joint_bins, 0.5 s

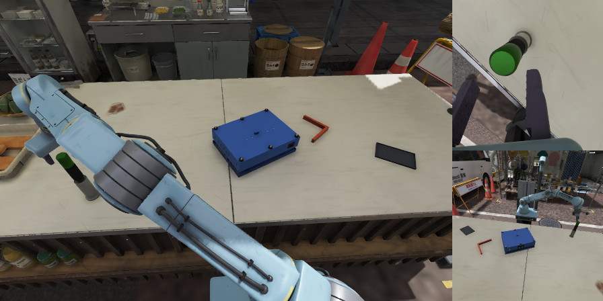R joints -62 56 -25 40 3 80 142, 489 611 236, 18 29 -94, 87 -49 1, 52. Torso joints 451. Base. Camera 20 180 679, 69 -4 -72, -6 -100 0

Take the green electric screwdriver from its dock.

126 133 129 134 133 115 132 172 128 128 128 128
